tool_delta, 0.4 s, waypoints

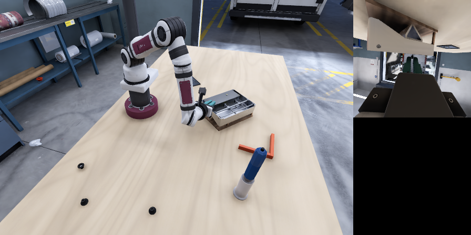R 164 497 666, 49 34 80, -86 0 52, 6. Camera 591, 0 66 75, 100 0 0

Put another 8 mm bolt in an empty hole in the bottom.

R503500501500500500498
